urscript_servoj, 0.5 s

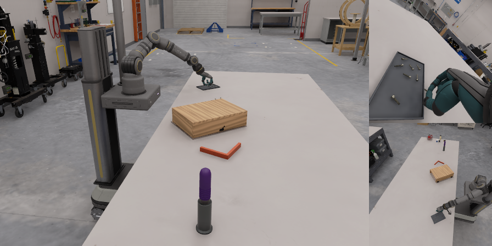R joints -81 60 -45 83 27 21 33, 460 410 25, 0 7 -100, 99 15 1, 0, tips 15 34 89, 16 45 91, 5 37 55. Torso joints 488. Base. Camera 665 -1588 607, -17 90 -40, 98 18 -1
servoj([-1.4205, 1.0393, -0.7844, 1.4478, 0.4778, 0.3649, 0.5767])
rq_move(255)
set_thumb([0.015, 0.034, 0.089])
set_index([0.016, 0.045, 0.091])
set_middle([0.005, 0.037, 0.055])
set_torso([0.488])
set_base([0.000, 0.000, 0.0000])

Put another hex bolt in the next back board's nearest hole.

servoj([-1.1982, 0.7059, -0.6152, 1.8268, 0.3410, 0.1109, 0.1948])
set_thumb([0.015, 0.036, 0.089])
set_index([0.016, 0.044, 0.090])
set_middle([0.005, 0.037, 0.057])
set_base([0.000, 0.000, 0.0001])
